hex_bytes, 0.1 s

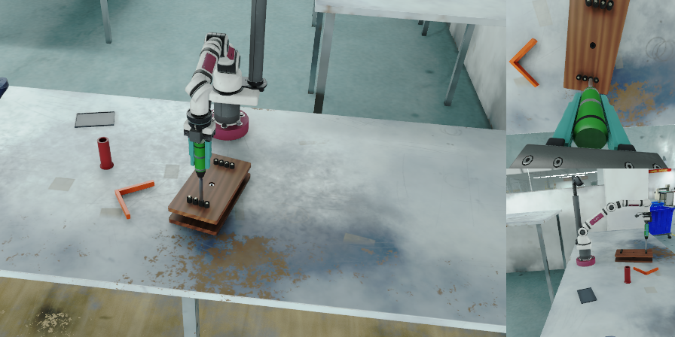R -114 962 1250, 0 100 0, 96 0 -27, 33. Camera 1191, 2 62 79, 100 -4 0

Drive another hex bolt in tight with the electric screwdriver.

7FA7FB801800800800FFF
